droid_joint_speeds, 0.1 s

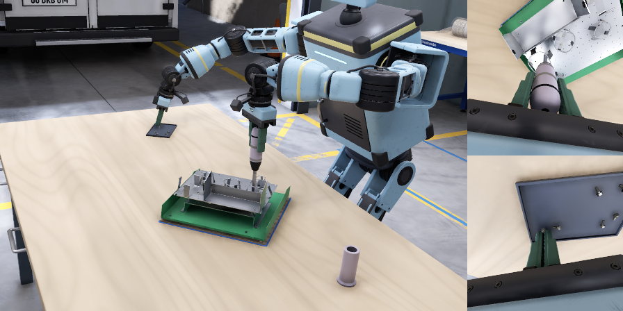R joints 96 67 -107 60 -84 46 -161, 505 -644 779, 23 -11 -97, 43 90 0, 2. L joints 118 37 -96 98 96 -88 61, 505 176 992, -2 0 -100, 1 -100 0, 36. Torso joints 446. Base. Camera 1226 1378 1546, -44 -81 -39, -89 45 6

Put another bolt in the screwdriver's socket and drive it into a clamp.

[0.12, 0.12, 0.00, 0.28, -0.13, 0.07, 0.27, 1.00, -0.04, -0.01, -0.01, 0.00, -0.03, 0.03, 0.01, 1.00, 0.000, 0.000, 0.000, 0.00]
